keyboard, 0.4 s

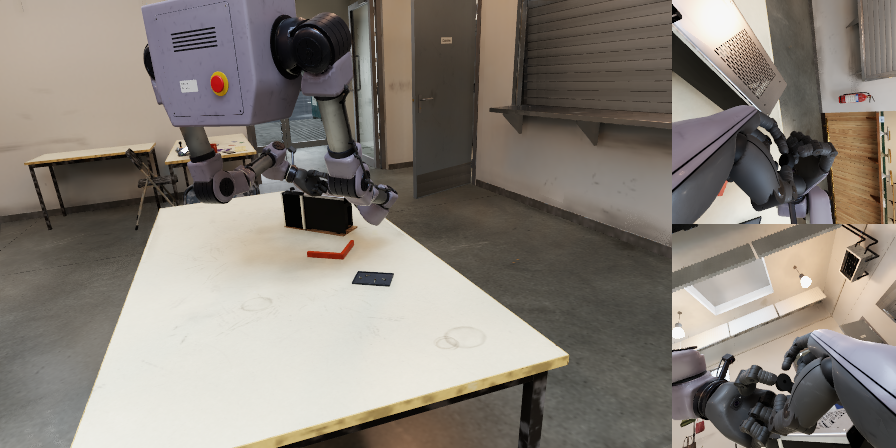R -45 349 1486, -87 0 49, 34 -71 62, 20, tips 15 22 108, 23 71 109, 5 43 74, -11 40 66, -27 37 59. L -34 352 1474, 88 0 -48, -34 -71 -62, 8, tips 16 -28 108, 22 -58 109, 5 -45 64, -12 -42 57, -28 -39 52. Base. Camera 591, -2 33 94, 100 7 0

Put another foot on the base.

R> d27 r1 s14 L> x8
